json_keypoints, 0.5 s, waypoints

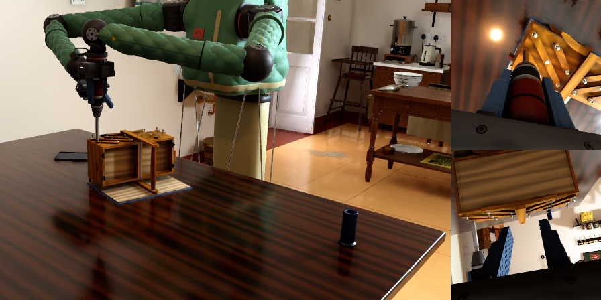R 673 -46 237, 8 83 -56, -99 10 0, 33. L 838 105 300, 1 0 -100, -100 0 -1, 35. Camera 1955 1449 631, -78 -57 -27, -60 80 5
{"right": {"points": [663.1, -145.3, 304.2, 699.8, -48.8, 237.5, 646.6, -43.4, 237.5]}, "left": {"points": [837.7, 105.3, 420.4, 810.8, 104.9, 300.3, 866.1, 104.9, 300.6]}}

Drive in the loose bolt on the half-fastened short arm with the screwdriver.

{"right": {"points": [663.2, -145.2, 304.3, 699.9, -48.8, 237.4, 646.8, -43.4, 237.4]}, "left": {"points": [838.4, 106.0, 416.9, 815.9, 105.6, 296.9, 861.3, 105.6, 296.9]}}
